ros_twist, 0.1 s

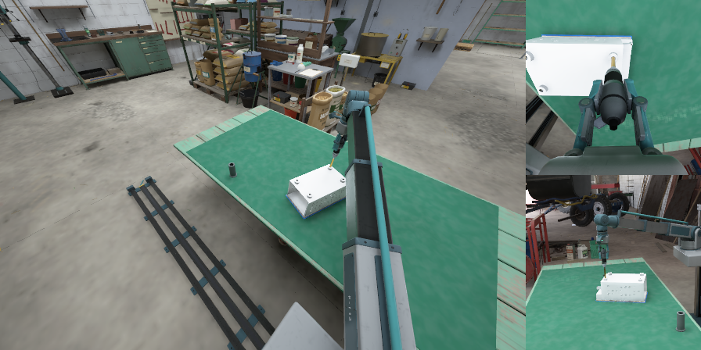R 782 443 288, 0 1 -100, 96 -27 0, 29. Base. Head 44 46. Camera 14 226 811, 50 48 -72, 69 -72 0

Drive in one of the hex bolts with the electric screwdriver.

twist: {linear: {x: 0.000, y: 0.001, z: -0.011}, angular: {x: 0.00, y: 0.00, z: 0.00}}
gripper: {position: 0.000}
cmd_vel: {linear: {x: 0.000, y: 0.000}, angular: {z: 0.00}}
head: {pan: 0.00, tilt: 0.00}
